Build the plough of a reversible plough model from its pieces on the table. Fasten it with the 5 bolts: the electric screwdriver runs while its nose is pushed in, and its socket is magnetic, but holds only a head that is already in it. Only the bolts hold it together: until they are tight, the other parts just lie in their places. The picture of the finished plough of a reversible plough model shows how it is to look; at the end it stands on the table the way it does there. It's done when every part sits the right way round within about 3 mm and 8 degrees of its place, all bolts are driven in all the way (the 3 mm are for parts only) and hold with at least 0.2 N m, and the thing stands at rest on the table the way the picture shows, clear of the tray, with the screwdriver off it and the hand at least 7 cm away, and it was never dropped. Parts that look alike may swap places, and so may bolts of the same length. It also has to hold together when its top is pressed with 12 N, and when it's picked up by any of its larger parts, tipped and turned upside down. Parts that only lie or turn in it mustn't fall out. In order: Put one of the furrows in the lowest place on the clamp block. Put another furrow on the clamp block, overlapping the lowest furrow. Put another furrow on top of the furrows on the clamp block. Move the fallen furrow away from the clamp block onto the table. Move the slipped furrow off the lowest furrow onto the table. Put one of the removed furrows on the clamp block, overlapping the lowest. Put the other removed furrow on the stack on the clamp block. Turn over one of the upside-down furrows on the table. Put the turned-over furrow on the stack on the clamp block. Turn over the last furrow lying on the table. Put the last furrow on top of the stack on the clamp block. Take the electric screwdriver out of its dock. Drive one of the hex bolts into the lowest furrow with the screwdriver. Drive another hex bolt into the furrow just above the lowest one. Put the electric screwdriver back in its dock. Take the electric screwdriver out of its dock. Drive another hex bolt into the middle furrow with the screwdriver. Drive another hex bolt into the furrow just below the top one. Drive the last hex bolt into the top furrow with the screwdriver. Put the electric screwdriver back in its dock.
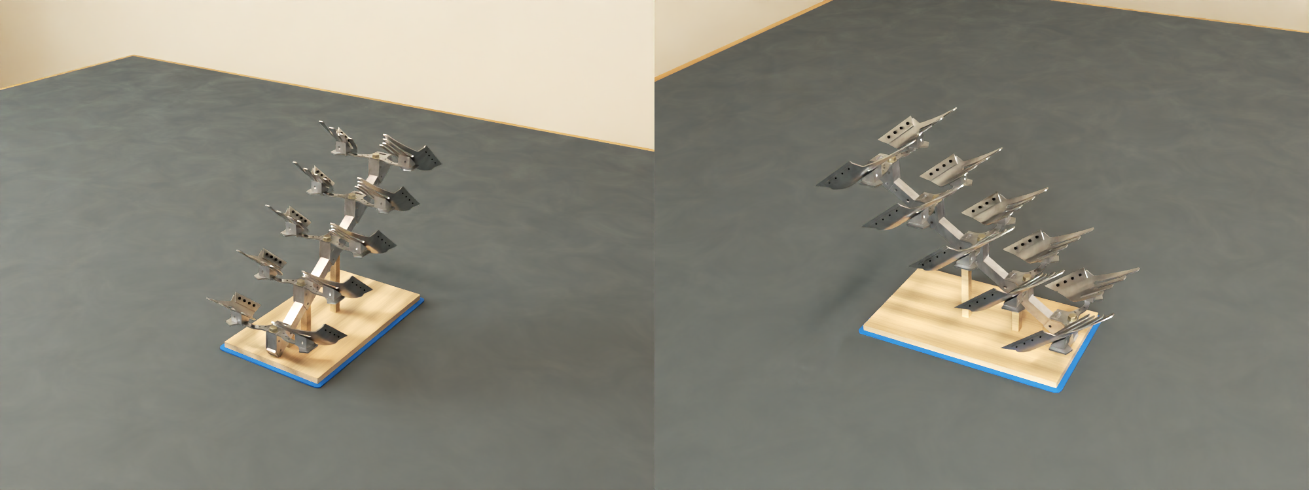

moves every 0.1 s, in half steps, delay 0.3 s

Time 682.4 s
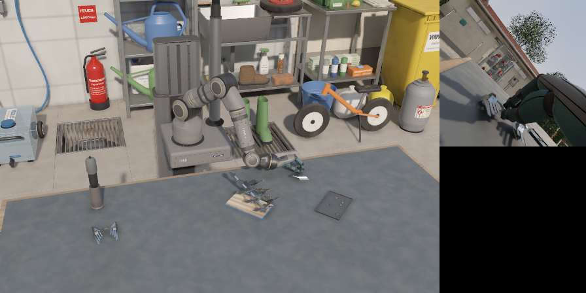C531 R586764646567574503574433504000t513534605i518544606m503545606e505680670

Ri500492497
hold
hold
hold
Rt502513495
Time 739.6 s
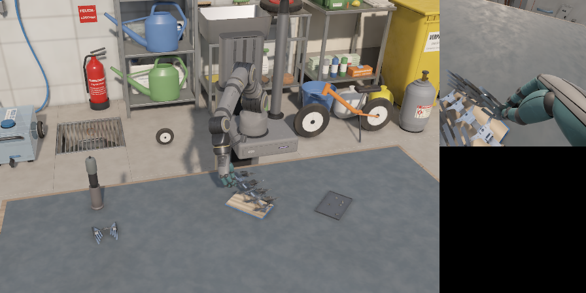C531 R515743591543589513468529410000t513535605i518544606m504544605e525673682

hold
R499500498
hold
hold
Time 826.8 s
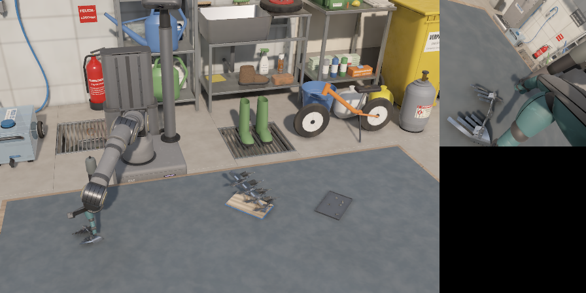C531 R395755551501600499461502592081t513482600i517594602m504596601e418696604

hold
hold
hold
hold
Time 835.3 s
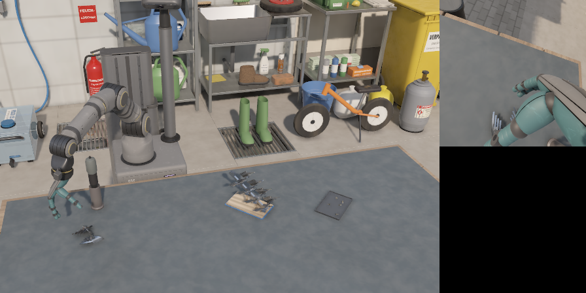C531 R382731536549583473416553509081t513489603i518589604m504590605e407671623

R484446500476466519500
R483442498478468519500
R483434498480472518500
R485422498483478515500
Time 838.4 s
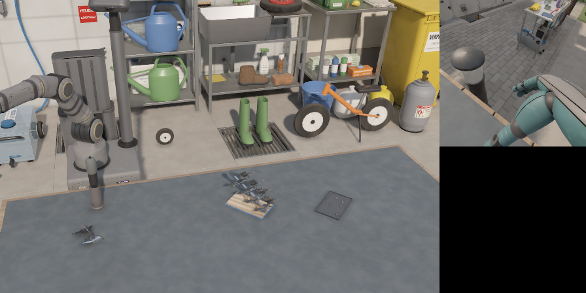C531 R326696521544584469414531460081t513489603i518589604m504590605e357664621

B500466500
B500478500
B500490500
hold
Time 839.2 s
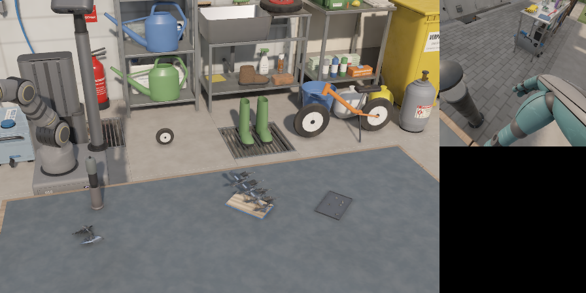C531 R299696514544584469414531460081t513489603i518589604m504590605e329664614

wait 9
R502500499500498500500
R506504500496494499500
R511508503492488500500
R521514507485478500500
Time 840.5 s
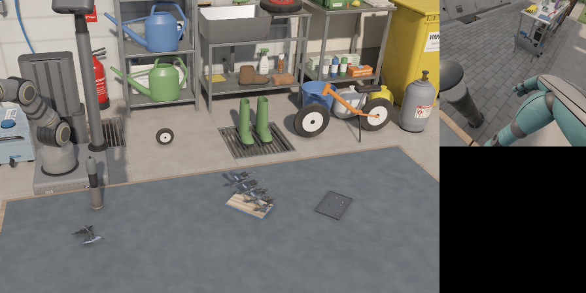C531 R299696514544584469414531460081t513489603i518589604m504590605e329664614

R527520509481470497500
R532524512477462498500
R537526515474460497500
R540526516474460497500
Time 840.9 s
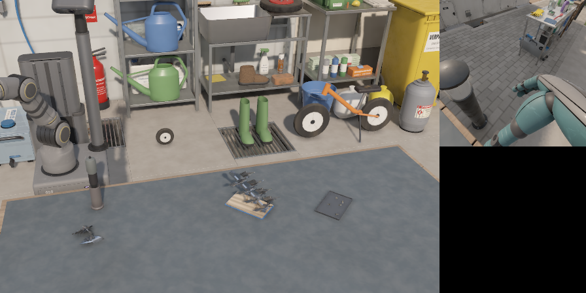C531 R302697514547582468417529452081t513489603i518589604m504590605e330662617

R542528517474460497500
R542528517474460497500
R544528515474458497500
R544528515474458497500
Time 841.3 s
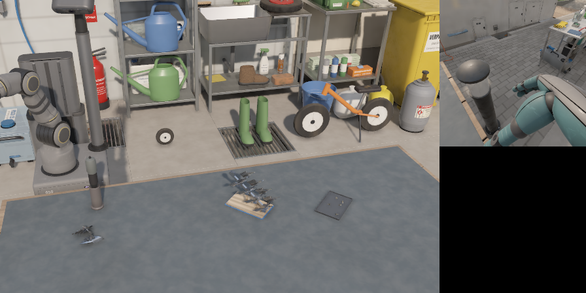C531 R308701517555577468430522432081t513489603i518589604m504590605e330659624

R543528513475458499500
R545528514473458499500
R545526514472458497500
R545526512472460497500
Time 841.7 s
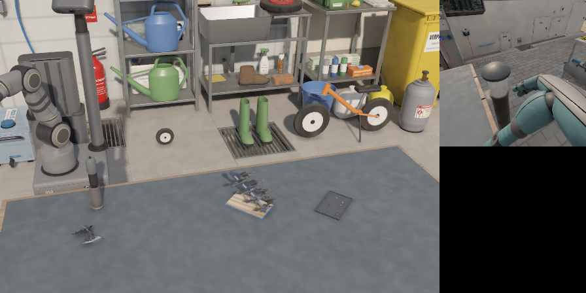C531 R316706519563572471448512416081t513489603i518589604m504590605e330658627

R545526512472460497500
R543526513472458497500
R543526513474458497500
R543524513474458497500
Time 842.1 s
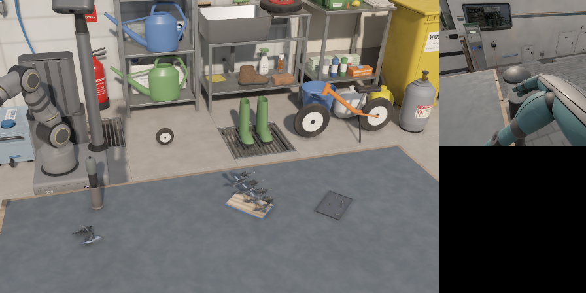C531 R323710522570567476468499405081t513489603i518589604m504590605e329658628

R541526514474460497500
R544526515472458497500
R544526515472458497500
R543526513472458497500
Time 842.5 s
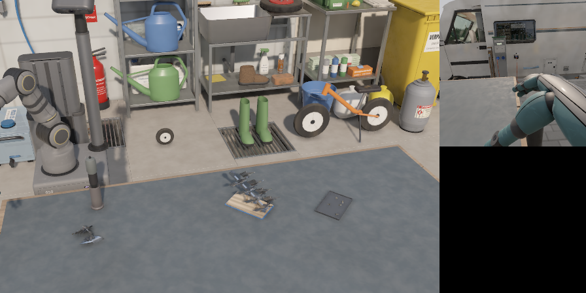C531 R331714524575563483490486402081t513489603i518589604m504590605e326660625

R543526513474458497500
R543526513474458497500
R544526515474458497500
R545526514474460497500
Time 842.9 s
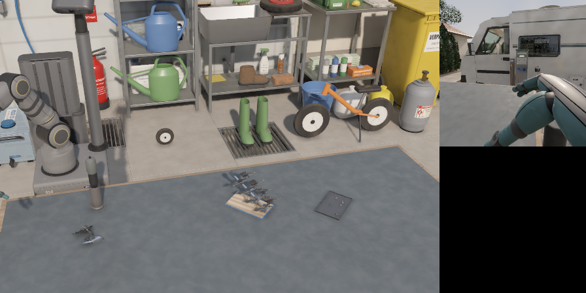C531 R338718527579561492512471405081t513489603i518589604m504590605e322662620

R545526514474460497500
R547526514474460497500
R545526514474458497500t500504501i500497501m500496500
R547526514474458497500t500509502i499492502
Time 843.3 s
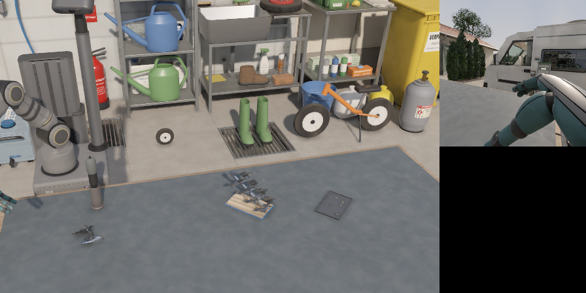C531 R345722530581559501532458415081t513489603i518589604m504590605e318666615

R547526514474458497500t500522504i499483503m500491501
R547526512475458499500t501535501i499475501m500486500
R547524512475458499500t501533499i500478499m500487500
R545524512475460499500t502531494i500480497m500488499
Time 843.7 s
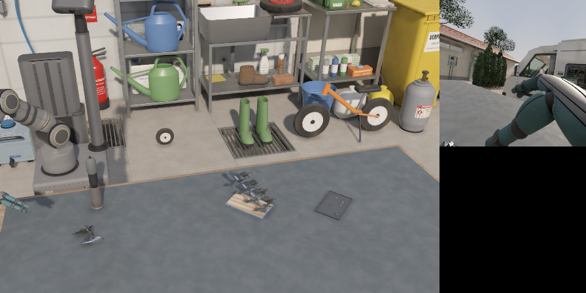C531 R352726532580558511549446432077t513495605i518583606m504586605e315672608

R545524514474460497500t499495498i501499498m500488500
R546526516474460497500t499484500i500507500m500493500
R548526516472458497500t499485501i500506500m500493500
R547526514472458497500
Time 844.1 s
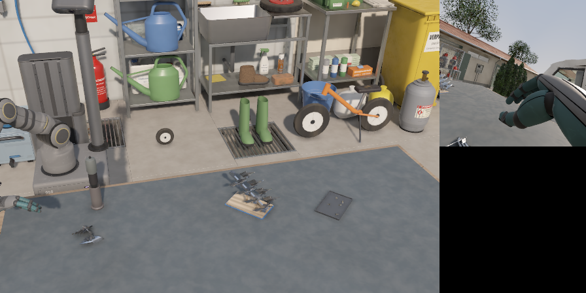C531 R360730535577560521562437453018t514533604i517556605m504570605e314678602

R547526514472458497500t500505500i500495500
R547526514474458497500m500496500
R547526514474460497500t500505500i500492500m500492500
R545526514475460499500t500505500i500495500m500490500
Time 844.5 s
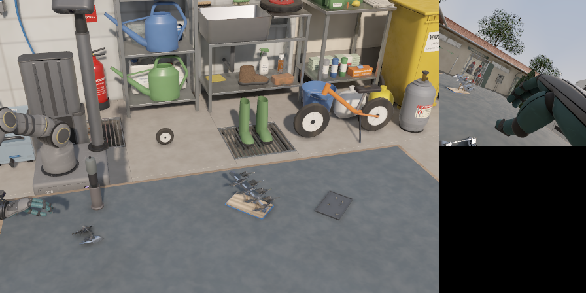C531 R367734538572563529569431478032t513517605i517562605m504562605e316684596

R545526514475460499500i500495500m500495500
R548526516475458499500t499504500i500495500m500495500
R548524518474458497500t499505500i500495500
R548524518474458497500t500507498i500495499m500497499
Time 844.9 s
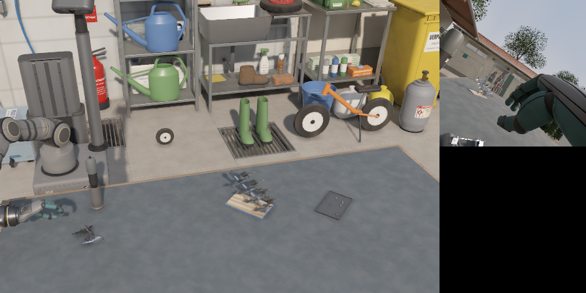C531 R374738540566566535570429503017t513524605i517554605m504553605e319690590

R546526516474460497500t502520492i500487495m500493497
R542534515477466498500t504530485i499481491m500489495
R534546511481472499500t503522489i499486493m500492497
R523562508487482499500t503514493i499489495m500496499
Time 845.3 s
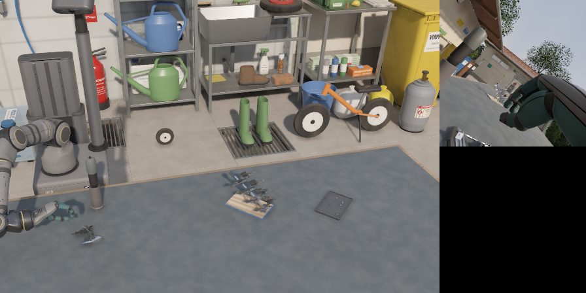C531 R381742543558571540565430529006t513531604i517548605m504550605e325696585

R512570505t501488505i500505502m500505503
R505564503
R501548502498498501500
R500528500
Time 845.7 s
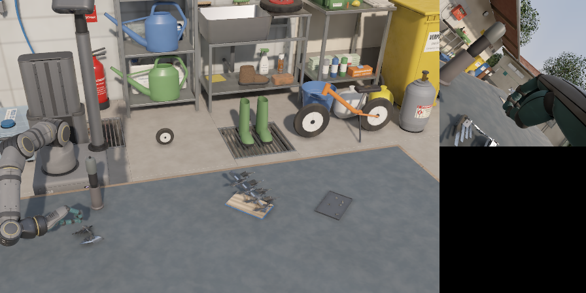C531 R386750545553574541559433545000t512541600i519544603m503544603e332702582

Rm500501500
hold
hold
hold
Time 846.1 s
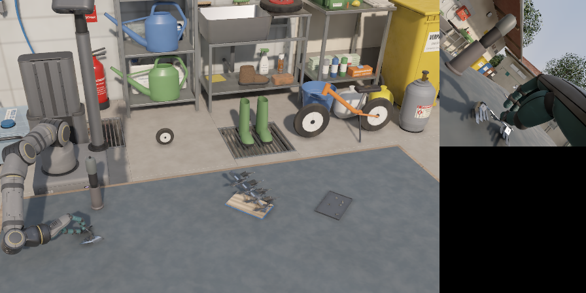C531 R387758546552575541558434547006t513530605i518549605m503549605e333708580

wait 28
R502502501
R507504502
R512510507
R517514510
R520516513
R520516513
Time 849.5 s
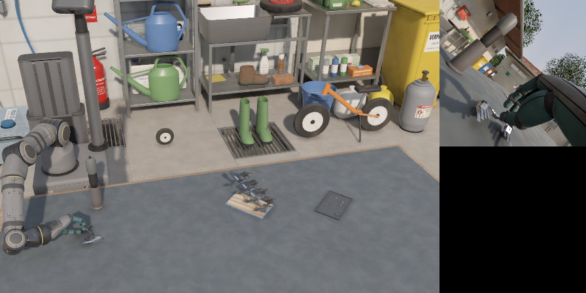C531 R387758546552575541558434547007t513530605i518549605m503549605e333708580

R518514514
R514514513
R511512511
R511512509
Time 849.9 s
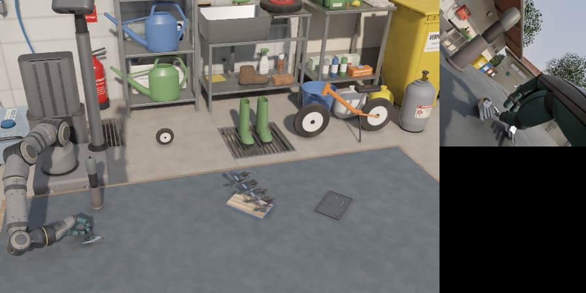C531 R390761547552575541558434547007t513530605i518549605m503549605e334708580

R508508506
R505506505
hold
hold
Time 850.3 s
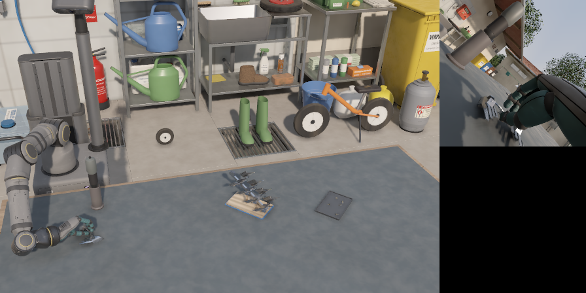C531 R392763549552575541558434547007t513530605i518549605m503549605e334708580

R500500500
hold
hold
hold
hold
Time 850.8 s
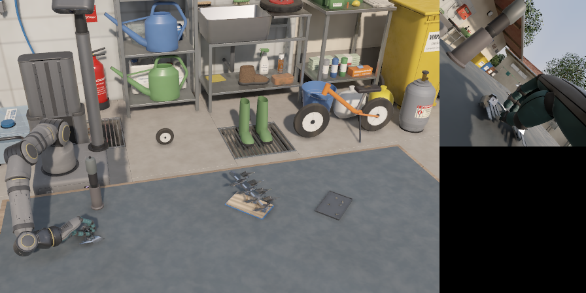C531 R393764550552575541558434547007t513530605i518549605m503549605e334708580

Rt500506500i500495500m500495500
R500498500
Rt500506500i500495500m500495500
Rt500503499i499498500m500499500
Rt500506497i499496498m500499499
Rt501511495i499493497m500497498
Rt501512495i499492496
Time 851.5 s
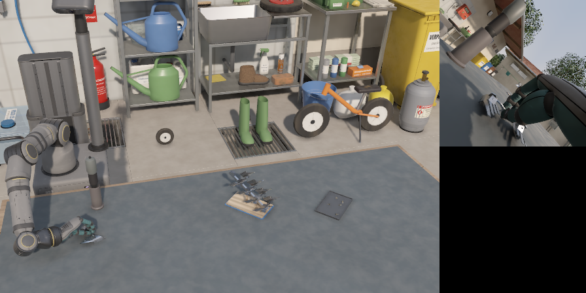C531 R393764550552575541558434547000t513535605i518545606m503545605e334708580

hold
Rm501497498
hold
hold
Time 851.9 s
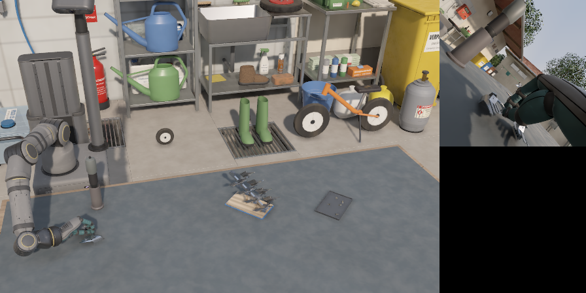C531 R393764550552575541558434547000t513537604i517543605m503544605e334708580

hold
hold
Ri500494498
hold
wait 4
